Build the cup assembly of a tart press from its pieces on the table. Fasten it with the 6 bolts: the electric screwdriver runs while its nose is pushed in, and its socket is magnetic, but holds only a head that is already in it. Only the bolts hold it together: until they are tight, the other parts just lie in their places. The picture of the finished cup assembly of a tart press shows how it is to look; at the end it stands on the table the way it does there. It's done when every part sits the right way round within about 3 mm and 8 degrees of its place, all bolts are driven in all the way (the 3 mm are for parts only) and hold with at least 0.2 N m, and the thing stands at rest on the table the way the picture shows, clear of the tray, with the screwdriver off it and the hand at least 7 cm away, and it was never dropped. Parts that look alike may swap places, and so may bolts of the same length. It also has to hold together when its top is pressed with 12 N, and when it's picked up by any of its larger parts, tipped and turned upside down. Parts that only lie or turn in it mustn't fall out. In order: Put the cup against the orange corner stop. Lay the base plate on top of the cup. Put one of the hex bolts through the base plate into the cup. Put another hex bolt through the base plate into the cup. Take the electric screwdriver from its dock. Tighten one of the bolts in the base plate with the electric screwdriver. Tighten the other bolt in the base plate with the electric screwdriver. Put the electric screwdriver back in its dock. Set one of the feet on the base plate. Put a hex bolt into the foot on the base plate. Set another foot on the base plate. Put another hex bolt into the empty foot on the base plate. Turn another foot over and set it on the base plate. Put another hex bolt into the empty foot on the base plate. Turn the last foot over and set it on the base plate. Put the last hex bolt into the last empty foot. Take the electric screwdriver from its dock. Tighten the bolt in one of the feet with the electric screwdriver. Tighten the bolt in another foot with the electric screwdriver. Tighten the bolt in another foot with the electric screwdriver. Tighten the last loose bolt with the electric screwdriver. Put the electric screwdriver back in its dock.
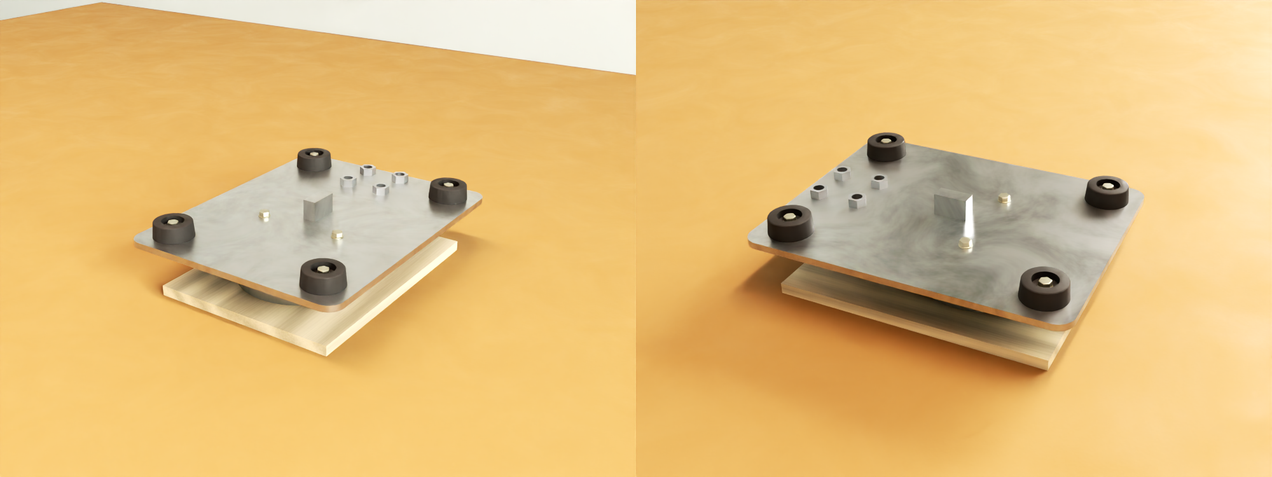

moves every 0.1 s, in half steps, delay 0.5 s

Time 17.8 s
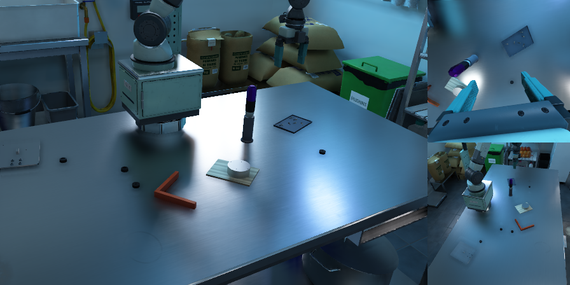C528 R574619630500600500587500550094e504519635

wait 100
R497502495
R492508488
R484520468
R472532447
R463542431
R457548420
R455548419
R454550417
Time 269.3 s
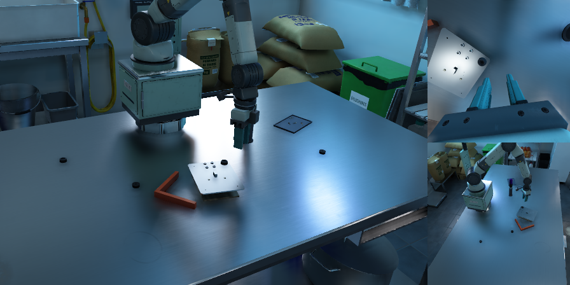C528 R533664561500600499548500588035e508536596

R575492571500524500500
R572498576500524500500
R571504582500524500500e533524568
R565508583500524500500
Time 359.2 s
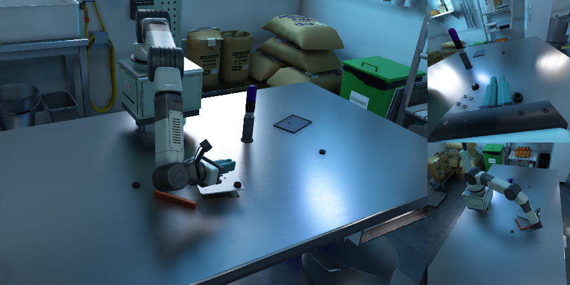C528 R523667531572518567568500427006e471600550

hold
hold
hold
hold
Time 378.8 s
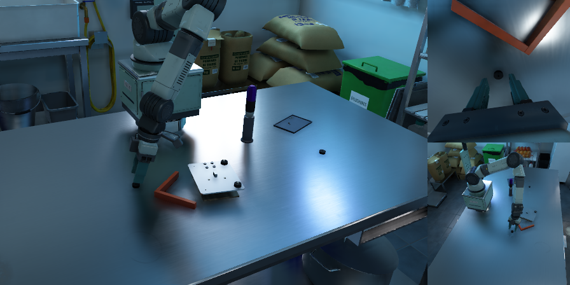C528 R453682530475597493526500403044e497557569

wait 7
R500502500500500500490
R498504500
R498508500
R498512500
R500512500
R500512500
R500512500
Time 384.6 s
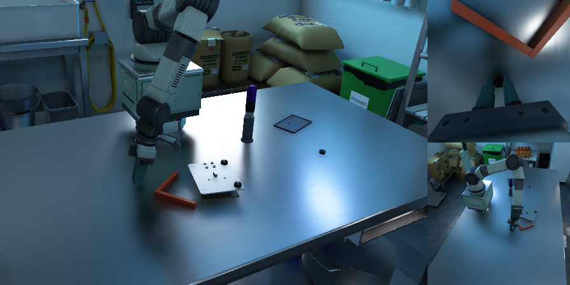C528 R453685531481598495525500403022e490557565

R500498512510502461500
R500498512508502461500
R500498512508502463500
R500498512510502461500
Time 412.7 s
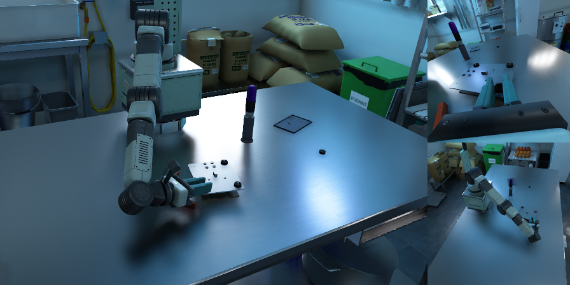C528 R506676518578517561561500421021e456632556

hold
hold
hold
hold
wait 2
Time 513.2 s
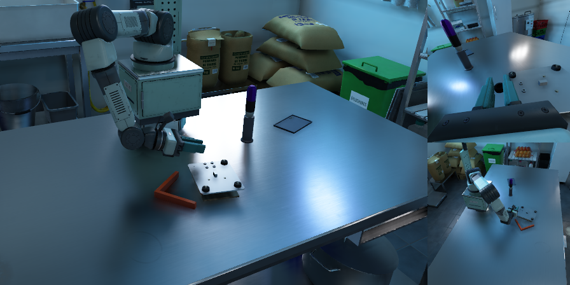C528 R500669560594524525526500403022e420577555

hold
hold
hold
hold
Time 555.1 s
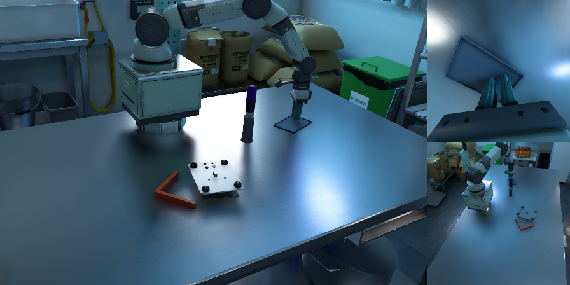C528 R595686664500600500490500600015e540569647

R500500500500464500500
R500500500500462500500
R500500498500464500500
R500500500500464500500
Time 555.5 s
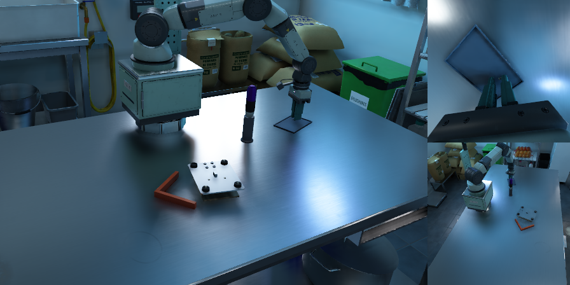C528 R595686664500600500463500593015e540570644

R500500500500462500511
R500500500500464500500
R500500498500464500500
R500500500500464500500
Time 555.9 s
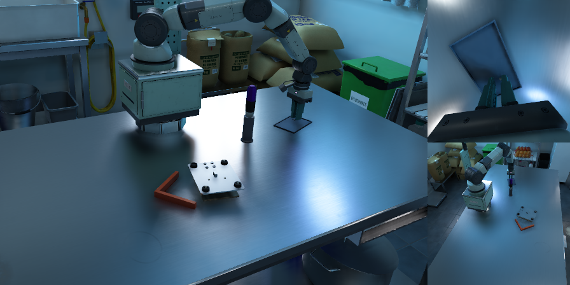C528 R595685664500600500439500579015e541570642

R500500498500462500500
R502500498500464500500
R502500500500464500500
R500500500500464500500
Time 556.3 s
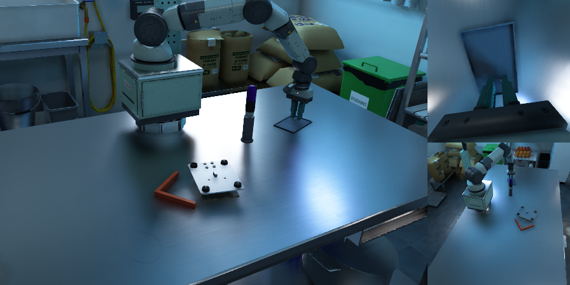C528 R595685663500600500419500559025e541571639

R500500500500464500500
R500502498500464500500
R500500498500464500500
R500500500500464500500
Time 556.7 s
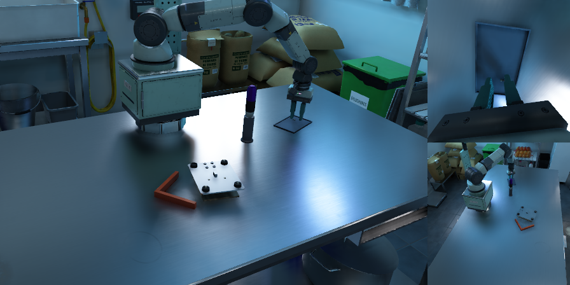C528 R596685663500600500406500534026e541572637

R500500500500464500500
R500500498500464500500
R502500498500464500500
R502500500500464500500
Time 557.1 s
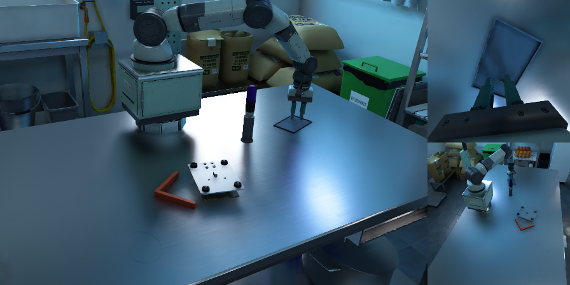C528 R596686663500600500400500506026e541573635

R500500500500464500500
R500500500500464500500
R500500500500462500500
R500500500500464500500
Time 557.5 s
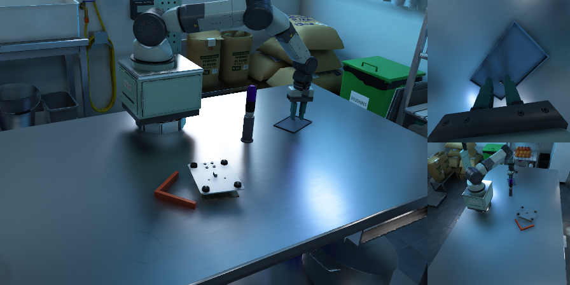C528 R596686663500600500402500478026e541574632

R500500500500466500500
R502500498500470500500
R502500500500478500500
R500500500500488500500
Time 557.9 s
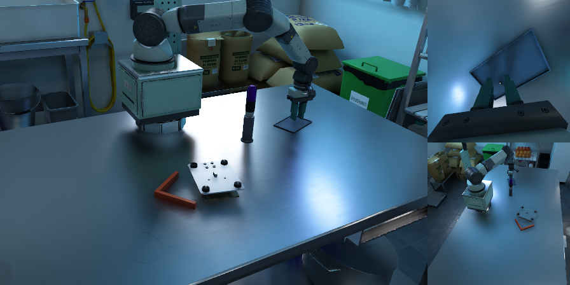C528 R596686663500600500412500452026e541576631

hold
hold
hold
hold
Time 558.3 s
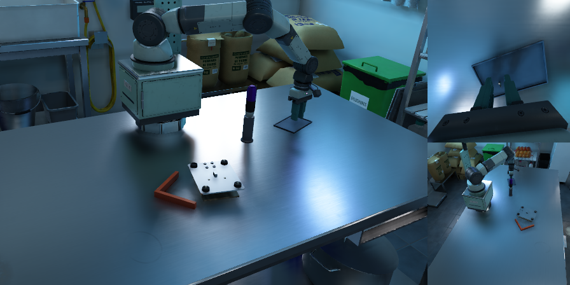C528 R596685663500600500427500432026e542577629

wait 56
R500500500500498500496
R500502500500492500500
R500504500500492500500
R500506500500496500496
R500508500
R500508500500500500497
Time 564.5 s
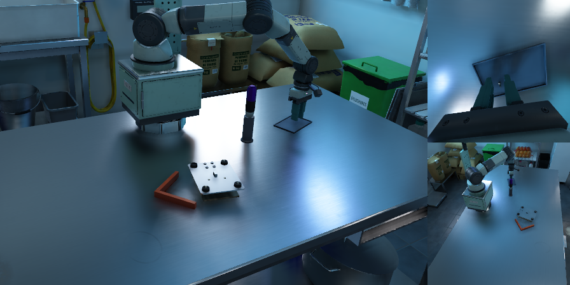C528 R596686663500600500429500430026e542577629

R500506500
R500506500
hold
R500504500
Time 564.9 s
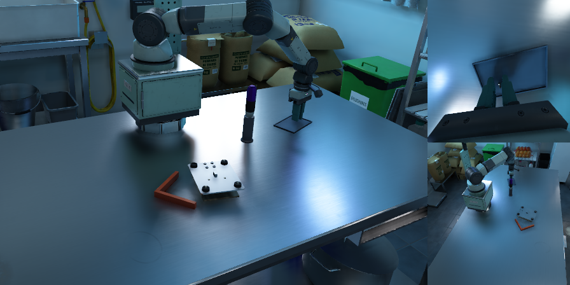C528 R596687663500600500432500427017e542578628

R502504500
R500504500
R500500500
hold
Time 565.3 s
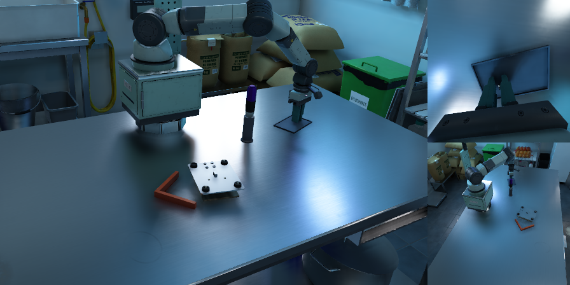C528 R596688663500600500432500427014e542579629

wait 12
R500500500500500500485
hold
hold
hold
hold
hold
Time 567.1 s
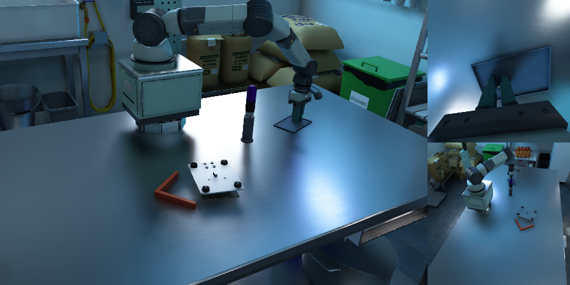C528 R596688663500600500432500427014e542579629

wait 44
R500496500
R500490500
R500480500
R500468498
R499458487500502498500
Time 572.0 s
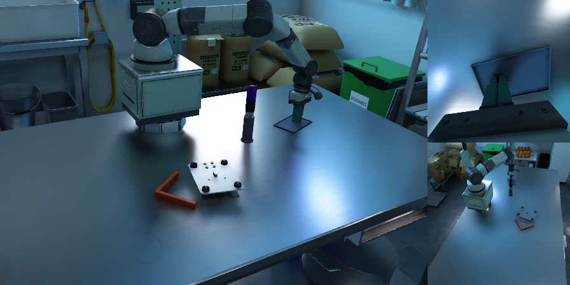C528 R596688663500600500432500427006e542579629

R498452471498504498500
R495448454496504497500
R493442435493508494500
R490440422491510492500
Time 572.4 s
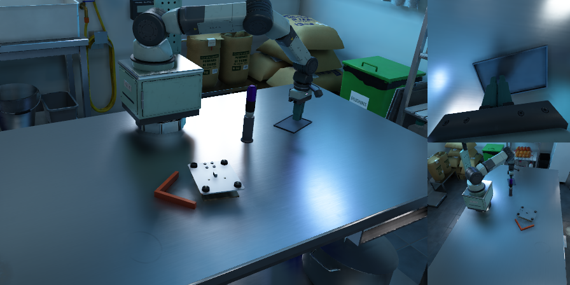C528 R596685663500600500432500427006e542578628

R487440416490510490500
R481440412488510489500
R477442412486510489500
R476446411484512489500
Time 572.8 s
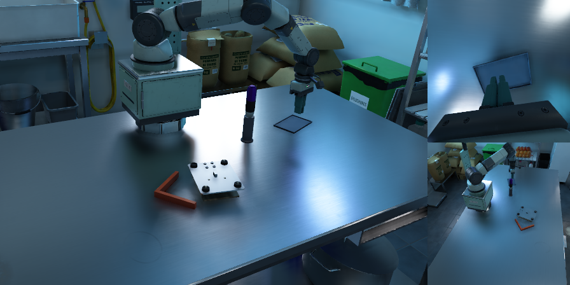C528 R595674655503600498430500429006e539568624

R471448412484512489500
R467450412480512486500
R461454410479512485500
R457458411479512485500
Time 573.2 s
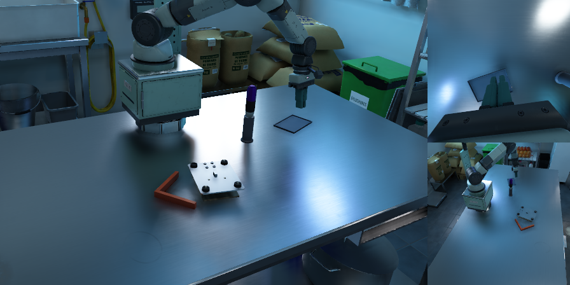C528 R592661636510599489424501434006e531552617

R453460411477512485500
R450466414475514485500
R445472413473514484500e472470525
R439476412471514484500
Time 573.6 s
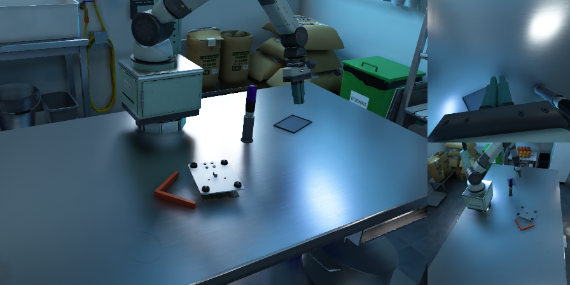C528 R585650617519595475419501441006e520537616

R436484415468514485500
R431490418468516485500
R430496424468516485500
R427504428468514487500
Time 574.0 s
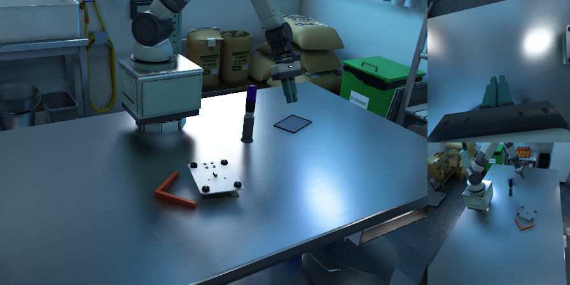C528 R574642597526586456413501450006e511527622

R424512431468514487500
R419518436470516488500
R414524441469516490500
R413532445471514492500
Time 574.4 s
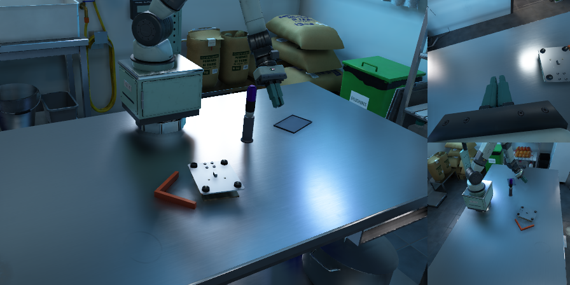C528 R559639579529570435409500460006e508523624

R416538452473514492500
R417542458475514495500
R420548463476514495500
R419554467478514496500
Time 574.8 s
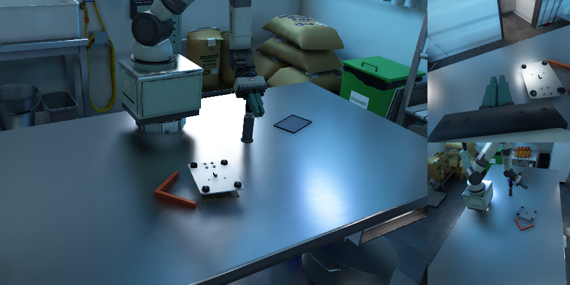C528 R542642564526550418405500470006e514530618

R422558474482514498500
R433556480486512499500
R450552486490508498500
R469540492494506499500
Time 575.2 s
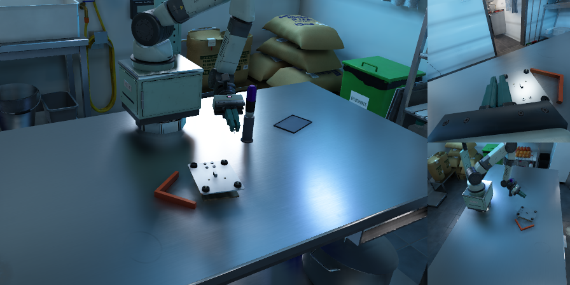C528 R523650554519532407402500480006e525548609

R484528497
R494518499
R500510500
R500506500
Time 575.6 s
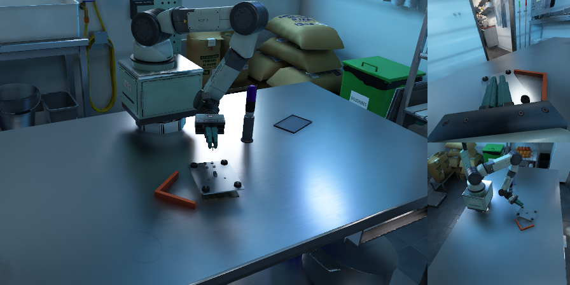C528 R507662549511519402401500489006e532574600

hold
hold
hold
hold
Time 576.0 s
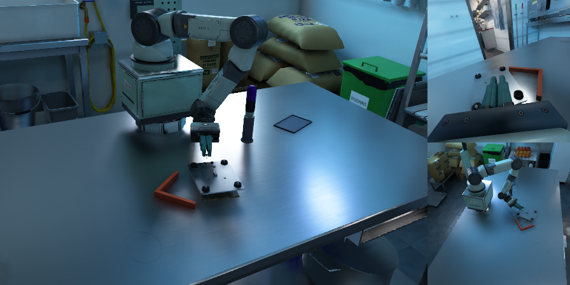C528 R504668548509517402400500491006e533584598

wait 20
R494500499
R484500499
R468504495
R458508493
R464510497
R474514499
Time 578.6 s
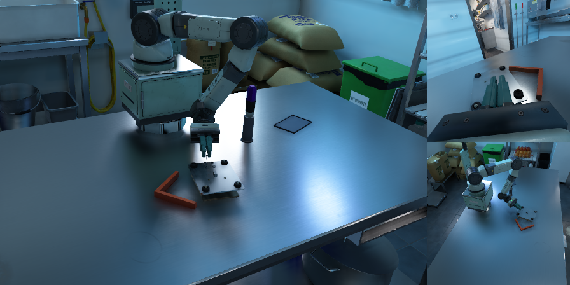C528 R504669548509518402400500491006e533584598

R486512499
R496506499
R500502500
hold
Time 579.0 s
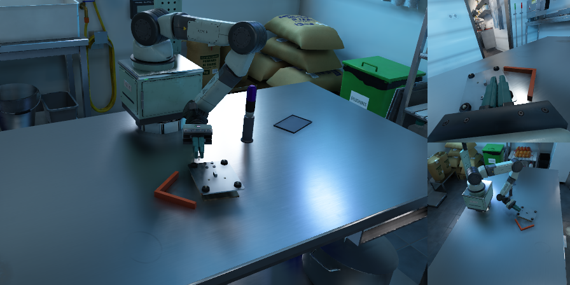C528 R497670547509518402400500491006e532588595

hold
hold
hold
hold
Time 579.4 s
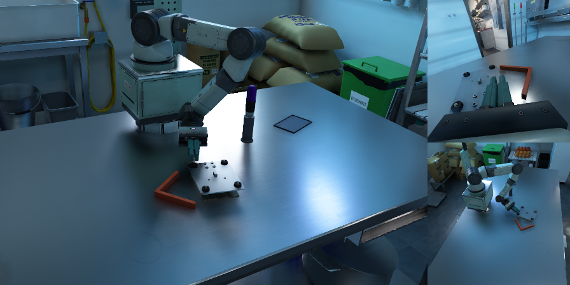C528 R495672547509518402400500491006e531592594

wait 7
R500504500
R500508498
R500508500
R498506500
R498506500
R500506500
R500504500
R500500500500500500500
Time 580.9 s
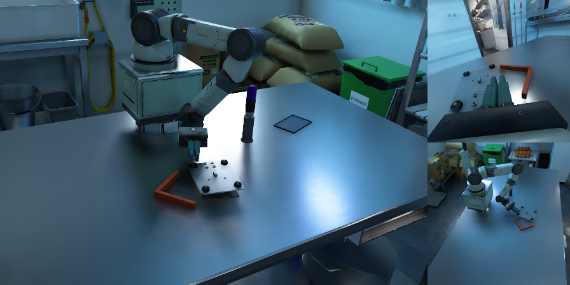C528 R495673547509518402400500491006e531593594

hold
hold
hold
hold
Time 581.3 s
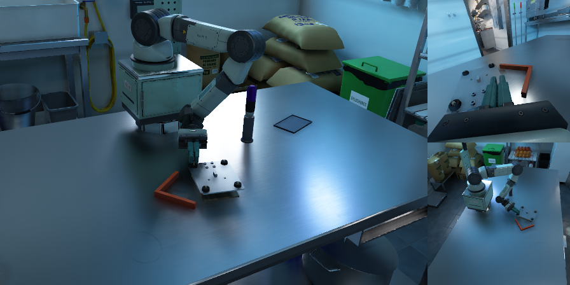C528 R495674547509517402400500491006e531594594

hold
hold
hold
hold
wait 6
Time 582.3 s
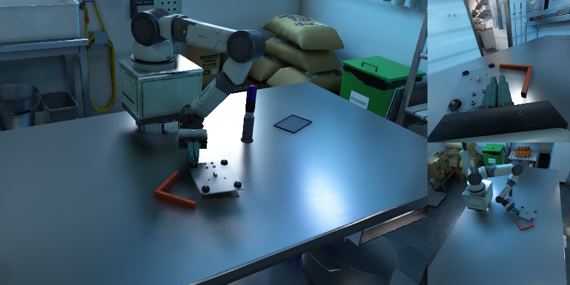C528 R495674547509517402400500491006e531594594

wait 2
R500498500
hold
R500498500
hold
R502502500
R502504500
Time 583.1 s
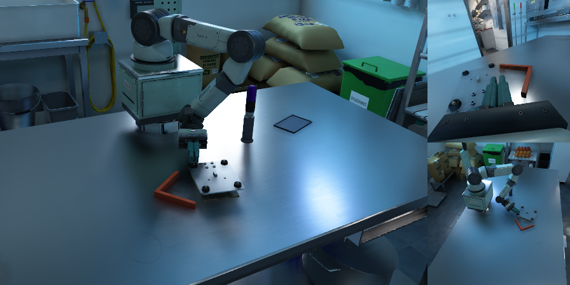C528 R495674547509517402400500491006e531594594

R500504500
R500506500
R500508500
R500500500
hold
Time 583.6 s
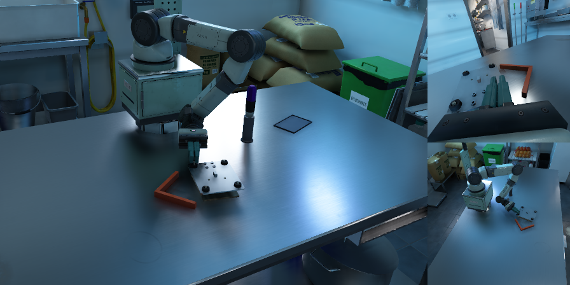C528 R495674547509517402400500491006e532594594

hold
hold
hold
hold
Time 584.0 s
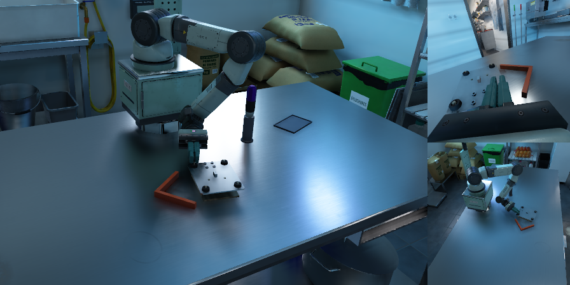C528 R495674547509516402400500491006e532595594

hold
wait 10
R500498500
hold
R500498502
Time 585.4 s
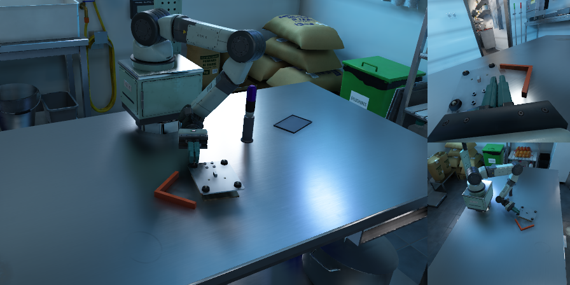C528 R495674547509517402400500491006e532594594

R498500502
R498502500
R500504500
R500504500
R500504500
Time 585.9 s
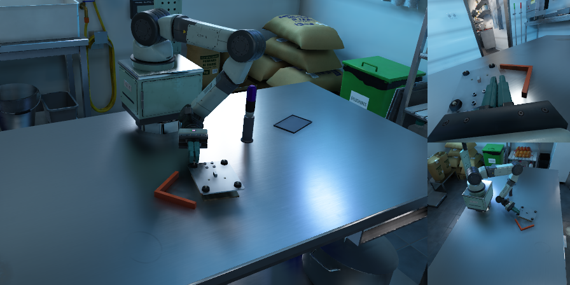C528 R495673547509517402400500491006e532594594

R500504500
R500504500
hold
hold
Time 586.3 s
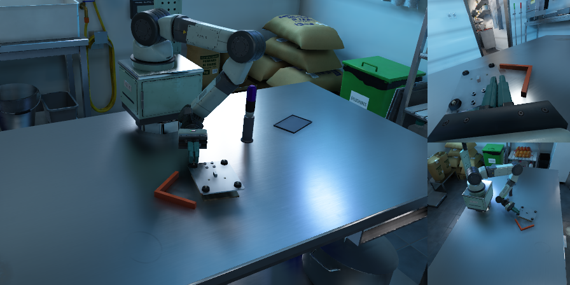C528 R495674547509517402400500491006e532595594

hold
hold
hold
hold
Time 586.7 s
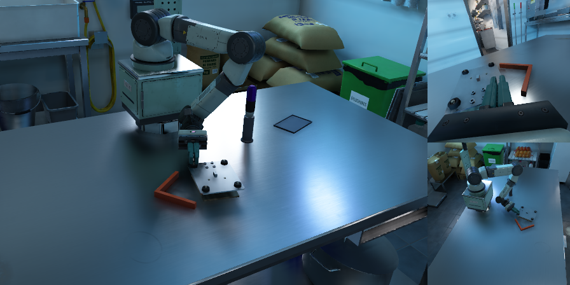C528 R495675547509517402400500491006e532595594

hold
hold
hold
hold
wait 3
